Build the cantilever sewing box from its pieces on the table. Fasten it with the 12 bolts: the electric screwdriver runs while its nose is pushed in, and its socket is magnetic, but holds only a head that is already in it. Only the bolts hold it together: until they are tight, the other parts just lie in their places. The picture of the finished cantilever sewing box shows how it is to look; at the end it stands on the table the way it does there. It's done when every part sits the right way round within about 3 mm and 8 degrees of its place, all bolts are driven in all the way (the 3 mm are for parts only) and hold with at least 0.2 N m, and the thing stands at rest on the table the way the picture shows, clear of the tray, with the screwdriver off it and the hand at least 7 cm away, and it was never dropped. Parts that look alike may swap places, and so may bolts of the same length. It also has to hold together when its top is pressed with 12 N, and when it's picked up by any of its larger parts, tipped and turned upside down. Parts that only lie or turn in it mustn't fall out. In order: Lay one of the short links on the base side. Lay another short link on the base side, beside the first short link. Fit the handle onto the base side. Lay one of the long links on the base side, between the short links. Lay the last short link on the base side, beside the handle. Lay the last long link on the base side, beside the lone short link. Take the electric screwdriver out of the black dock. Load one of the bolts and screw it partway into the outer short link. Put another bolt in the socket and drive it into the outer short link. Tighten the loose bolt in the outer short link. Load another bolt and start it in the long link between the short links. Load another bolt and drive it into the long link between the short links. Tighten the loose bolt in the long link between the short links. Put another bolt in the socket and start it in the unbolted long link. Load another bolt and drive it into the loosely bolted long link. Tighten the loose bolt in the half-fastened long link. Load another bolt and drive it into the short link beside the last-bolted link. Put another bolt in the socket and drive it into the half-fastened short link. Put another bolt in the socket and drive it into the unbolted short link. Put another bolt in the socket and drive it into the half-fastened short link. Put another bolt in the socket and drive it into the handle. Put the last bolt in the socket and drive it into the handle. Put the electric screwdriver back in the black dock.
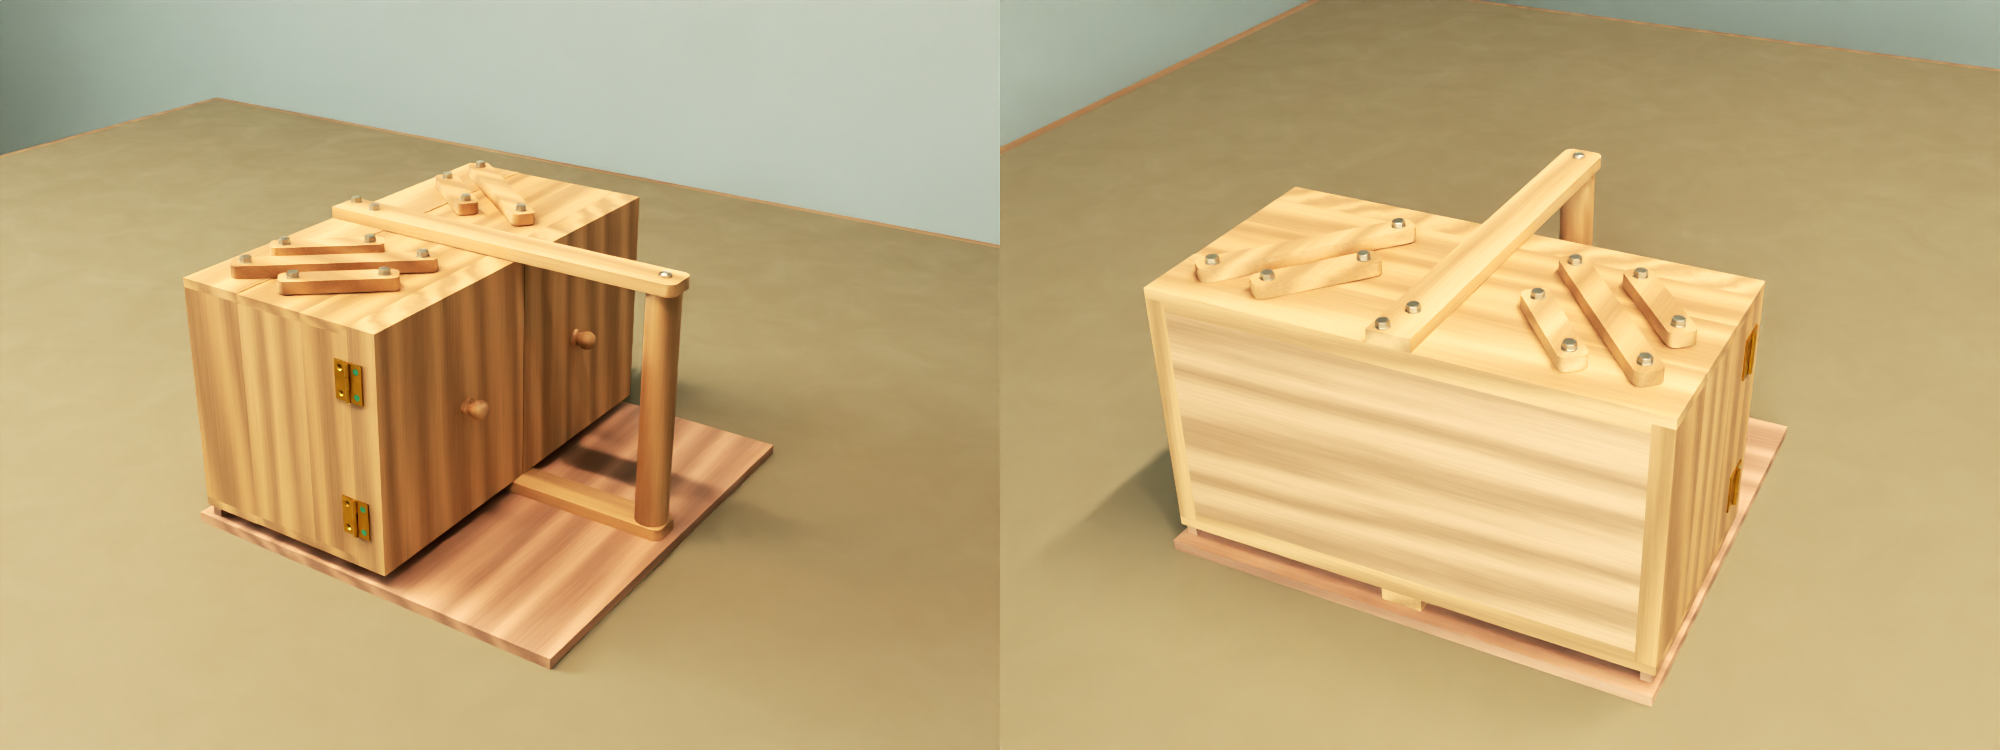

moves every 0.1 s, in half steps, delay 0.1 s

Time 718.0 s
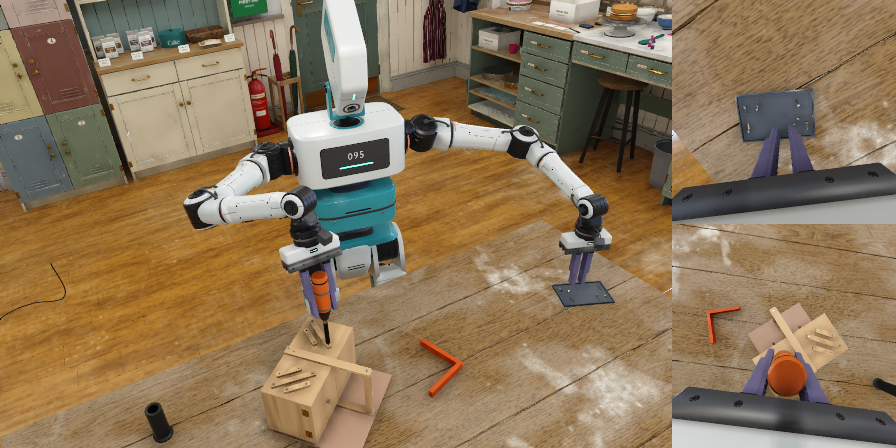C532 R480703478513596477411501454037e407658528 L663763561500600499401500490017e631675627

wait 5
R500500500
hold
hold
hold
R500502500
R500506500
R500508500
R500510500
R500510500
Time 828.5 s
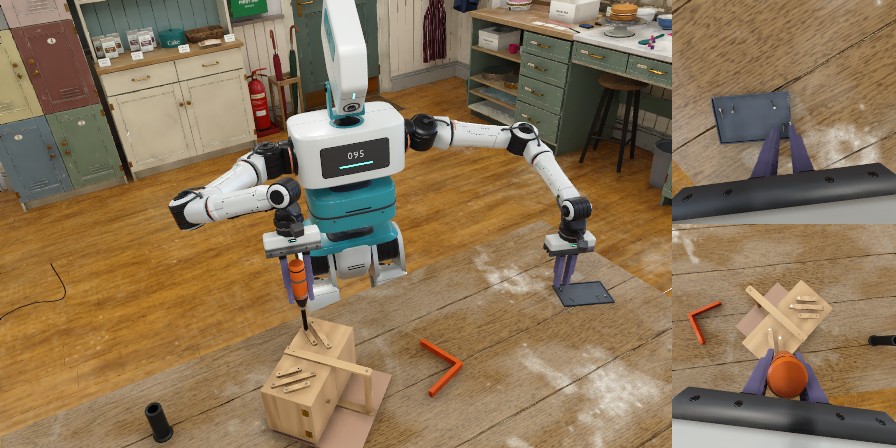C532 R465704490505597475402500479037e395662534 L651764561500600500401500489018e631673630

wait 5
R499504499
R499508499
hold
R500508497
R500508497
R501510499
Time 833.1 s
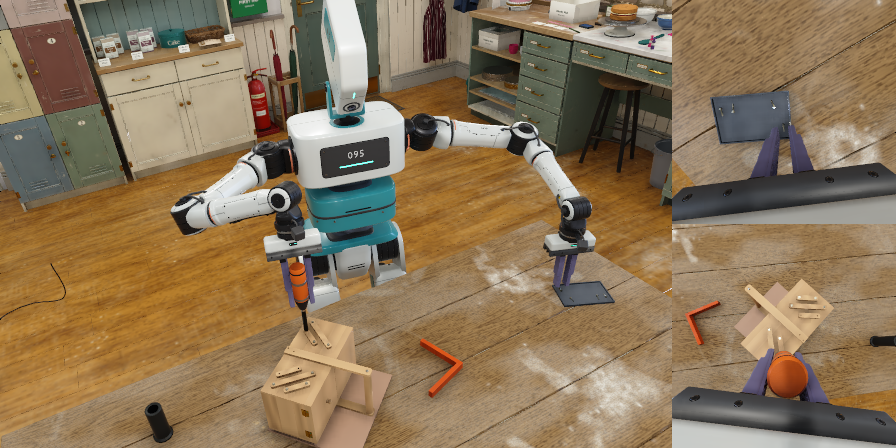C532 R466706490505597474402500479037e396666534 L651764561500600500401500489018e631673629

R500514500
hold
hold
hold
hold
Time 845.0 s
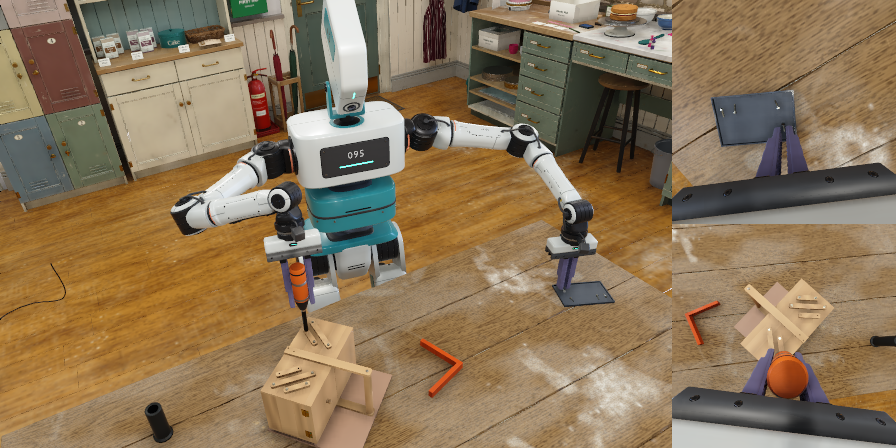C532 R466707490505597474402500479037e396666534 L653767561500600500401500490009e631674629

L500510500
L500508500
L499506499
L499506499
L500508500
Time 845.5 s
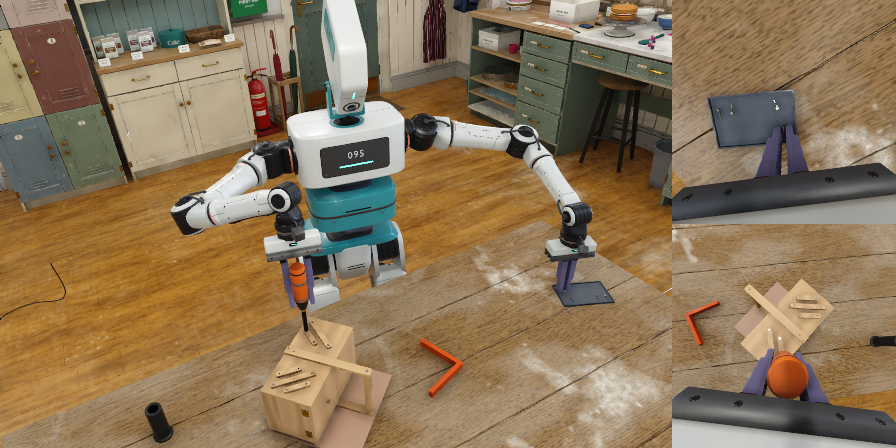C532 R466707490505597474402500479037e396666534 L653769561500600500401500490009e631675628

hold
L501502499
hold
hold
hold
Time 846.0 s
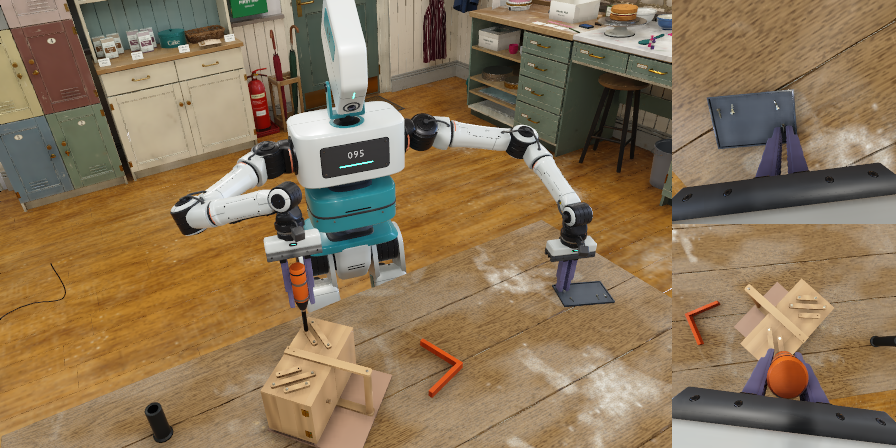C532 R466707490505597474402500479037e396666534 L653769561500600500401500490009e631675628

hold
hold
R500514500
hold
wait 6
L499502499500500500491
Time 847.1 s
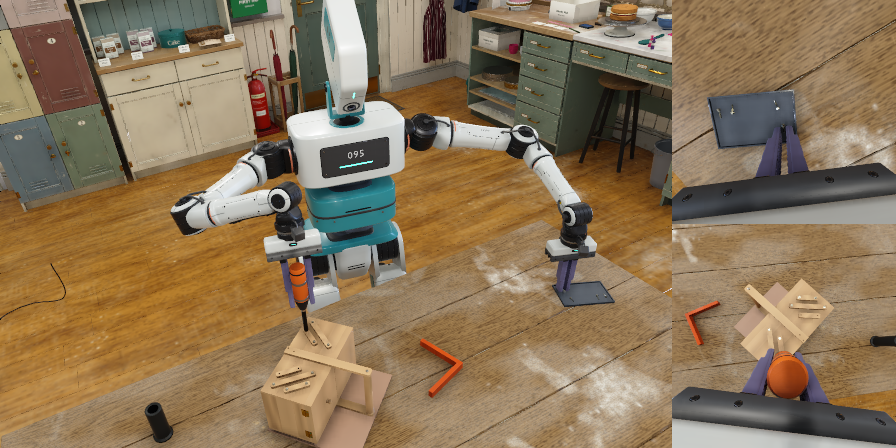C532 R466707490505596474402500479037e396666534 L653769561500600500401500490009e631675628

hold
hold
L501502499
hold
hold
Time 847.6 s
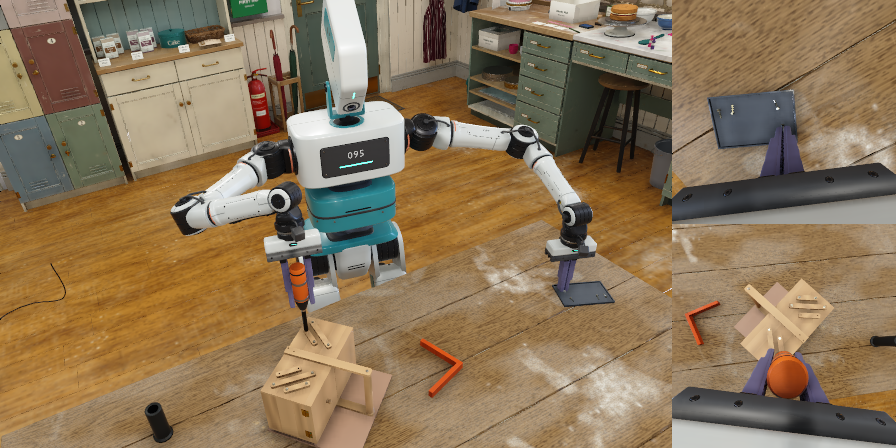C532 R466707490505597474402500479037e396666534 L653769561500600500401500490002e631675628

hold
hold
hold
hold
hold
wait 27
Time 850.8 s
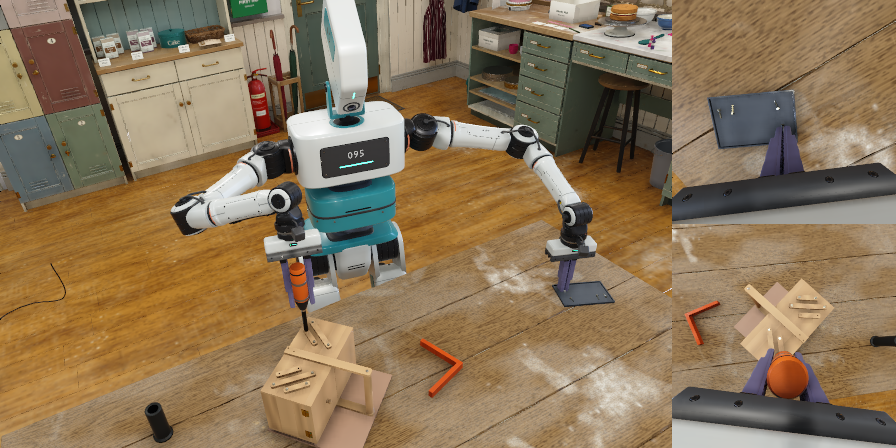C532 R466707490505597474402500479037e396666534 L653769561500600500401500490002e631675628

hold
hold
hold
hold
hold
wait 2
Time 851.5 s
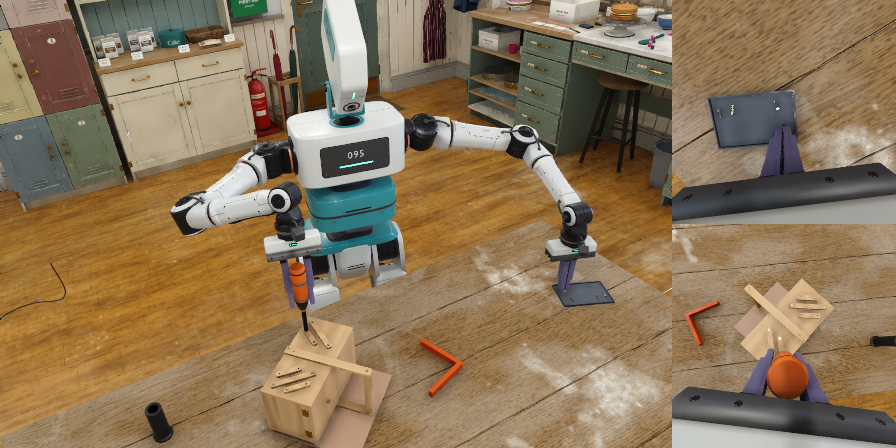C532 R466707490505597474402500479037e396666534 L653769561500600500401500490002e631675628

hold
hold
hold
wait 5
R500510500 L499498499
R499500501 L499480499
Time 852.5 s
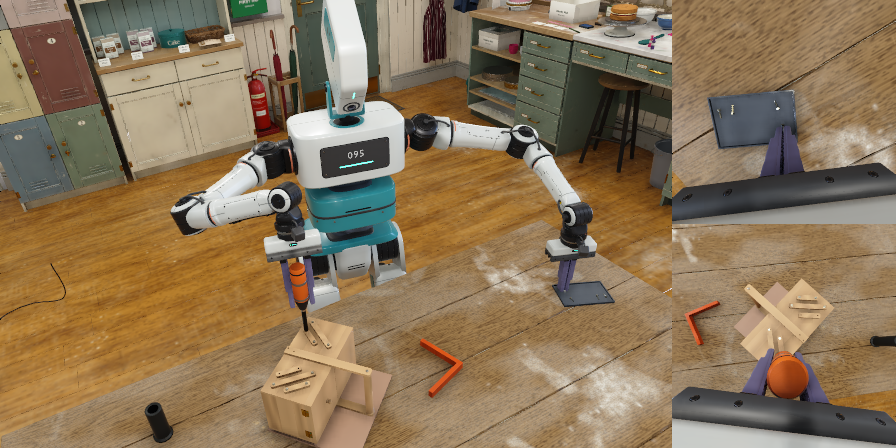C532 R466707490505597474402500479037e396666534 L653769561500600500401500490002e631675628

R499488501 L496460498500502503500
R497476503 L469454493501510507500
R500462503 L437460484501520510500
R512442505504502496500e512462492 L415468477501528516500
R534434508508504491500e519452488 L400476472499534520500e498502483
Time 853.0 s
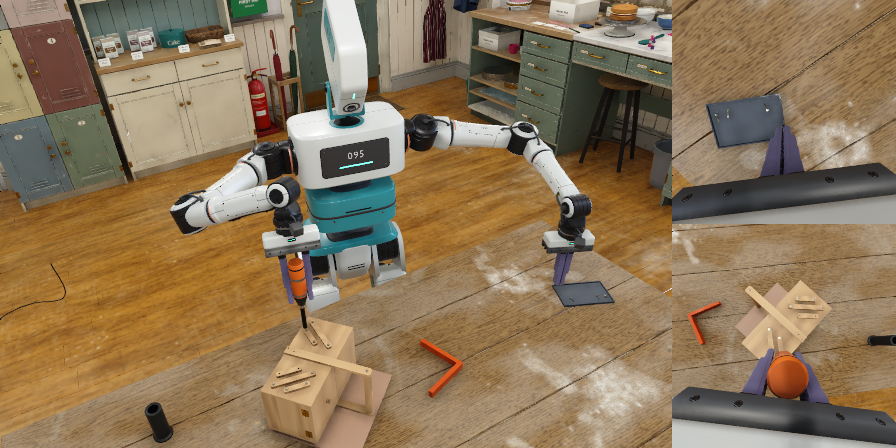C532 R466701491506597476402500479037e397662533 L644759558495600500400495500002e631671629

R564440512514506482500e531452483 L393482470497536521500
R591454518518508476500 L393484470497534521500
R605466522519508473500 L396482467496534522500
R607484527520508474500 L394484468495534521500
R607494527523508474500e549506480 L394482468492534521500
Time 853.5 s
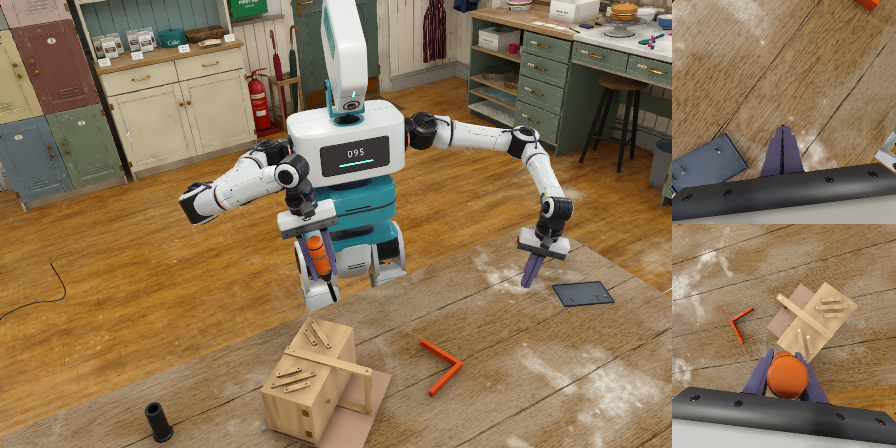C532 R487688495523597490403522487037e410656527 L615754550476597502409476533002e630675622

R606498526523508474500 L394480468492534521500
R605510524524508473500 L394480468490534522500
R602526522527508473500 L397480469490532522500
R592546520528508475500 L397482471487532522500e488514460
R580562520528510475500 L397480471486532520500
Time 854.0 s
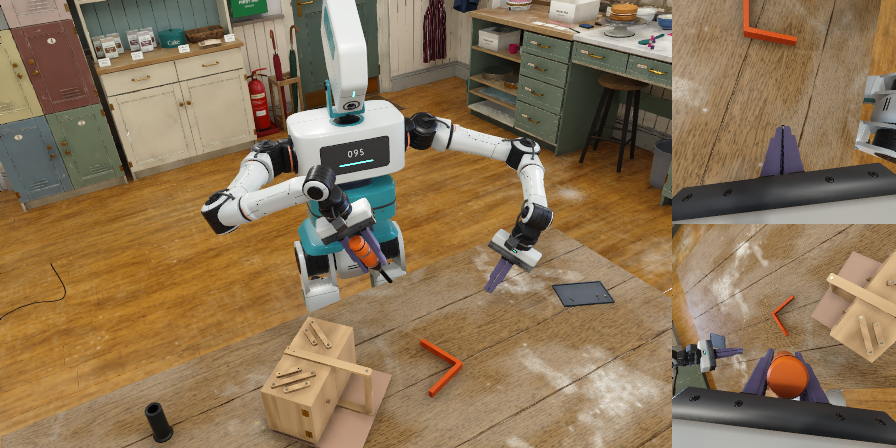C532 R516692502545588511411545503037e423664523 L585748541458591505430465563002e627680611

R560576519527508476500 L402480472486528520500
R543584515524506479500 L411482472486526520500
R535584515521506481500 L425486476488522516500
R532576515519504486500 L439488479491516514500
R529560517513502491500 L457490485492512509500
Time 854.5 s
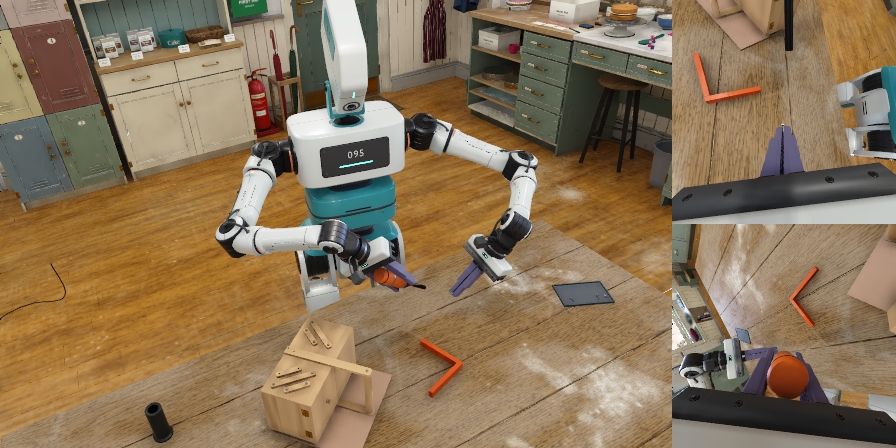C532 R530714507563573527422559522037e425683525 L561743533445583506455464582002e622685601

R527544521506502495500 L474494491495508507500
R523526520 L489496497
R515512514 L497500500499500501500
R505504506 L500500500
hold
